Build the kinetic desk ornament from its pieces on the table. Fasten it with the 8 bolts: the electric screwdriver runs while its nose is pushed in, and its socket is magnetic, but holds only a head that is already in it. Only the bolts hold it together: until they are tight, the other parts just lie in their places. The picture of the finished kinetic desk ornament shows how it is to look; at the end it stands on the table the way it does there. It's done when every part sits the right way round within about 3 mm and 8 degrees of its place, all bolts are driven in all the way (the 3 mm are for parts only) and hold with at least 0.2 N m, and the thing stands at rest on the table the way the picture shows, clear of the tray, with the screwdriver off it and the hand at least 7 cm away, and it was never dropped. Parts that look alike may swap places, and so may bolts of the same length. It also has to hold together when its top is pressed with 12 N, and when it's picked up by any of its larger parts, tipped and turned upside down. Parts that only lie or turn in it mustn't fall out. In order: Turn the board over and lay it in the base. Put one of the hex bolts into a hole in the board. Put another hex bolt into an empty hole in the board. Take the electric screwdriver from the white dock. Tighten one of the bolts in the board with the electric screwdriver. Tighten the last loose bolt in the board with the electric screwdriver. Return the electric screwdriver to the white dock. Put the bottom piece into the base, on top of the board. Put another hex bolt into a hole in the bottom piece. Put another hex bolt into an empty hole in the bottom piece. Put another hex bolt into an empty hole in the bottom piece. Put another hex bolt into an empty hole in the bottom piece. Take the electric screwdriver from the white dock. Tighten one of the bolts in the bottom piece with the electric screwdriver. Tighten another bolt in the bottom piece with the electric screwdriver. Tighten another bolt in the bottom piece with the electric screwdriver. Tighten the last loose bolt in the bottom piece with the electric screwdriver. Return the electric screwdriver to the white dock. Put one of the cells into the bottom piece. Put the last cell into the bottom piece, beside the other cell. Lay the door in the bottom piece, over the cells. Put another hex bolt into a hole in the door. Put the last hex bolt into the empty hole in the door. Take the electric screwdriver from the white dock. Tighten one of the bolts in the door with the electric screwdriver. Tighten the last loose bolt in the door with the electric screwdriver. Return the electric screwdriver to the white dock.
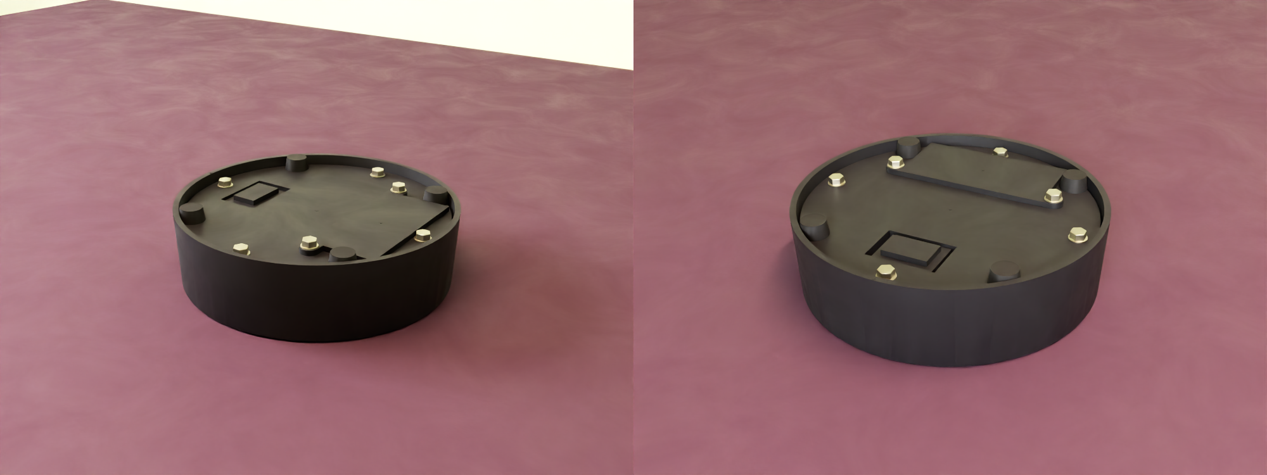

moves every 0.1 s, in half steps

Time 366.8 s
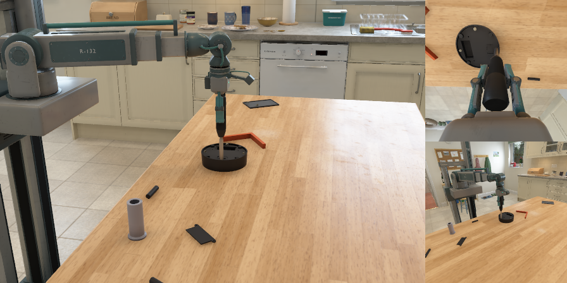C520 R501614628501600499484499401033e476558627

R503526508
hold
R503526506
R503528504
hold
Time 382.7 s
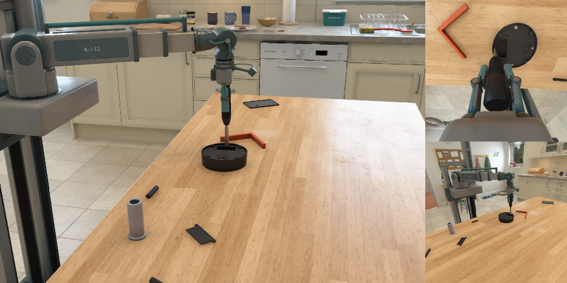C520 R506615659502600501484501401033e481559652

hold
hold
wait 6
R500522498
hold
hold
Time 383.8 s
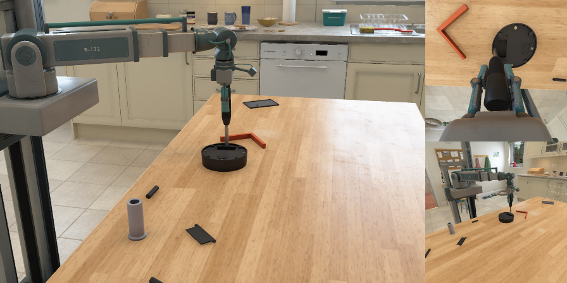C520 R506615659503600500484501401033e481559652

hold
R501520496500500502500
R500512490508500501500
R498506480520500498500
R495508464534500496500
R491510451544500494500
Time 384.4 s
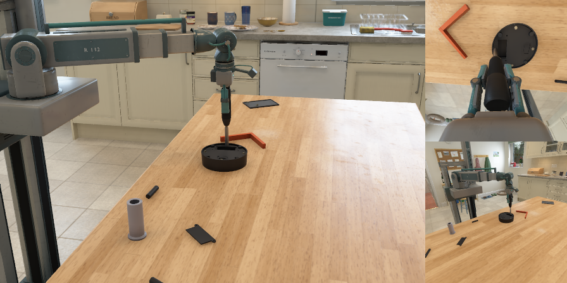C520 R506615657503600508484508402032e480559647

R490512443549500491500
R491516441549500491500
R492518447545500492500
R494516456535500494500
R495510472524500496500
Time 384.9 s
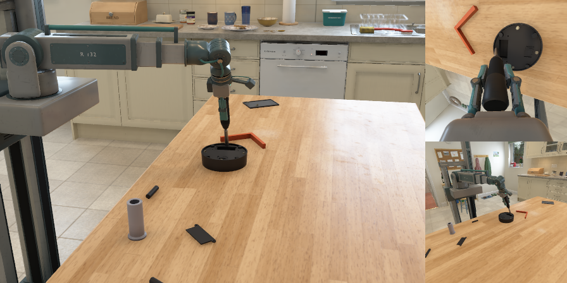C520 R504617646508592538486538409033e475564624

R497500486
R499490496
R498484500
R498484502
R498486500
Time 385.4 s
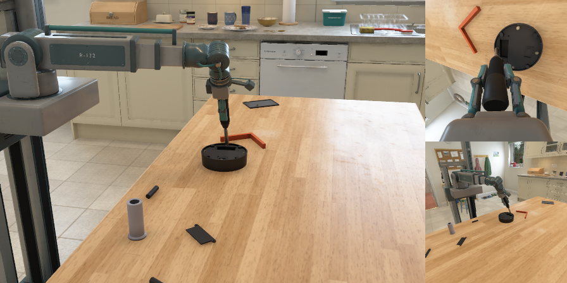C520 R504616645509590542486543411033e474564621

hold
hold
hold
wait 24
R500492500
R500472498
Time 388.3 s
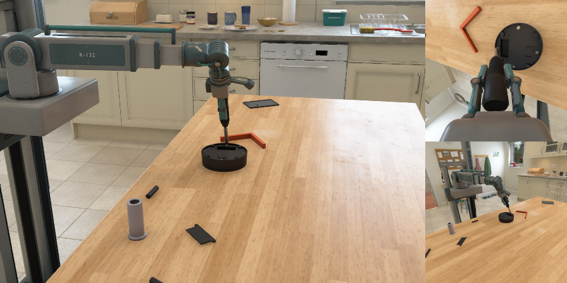C520 R504615645509590542486543411033e474563620

R496448491
R487420472498500500500
R475404450496500501500
R461404422492500501500
R451414399490500502500
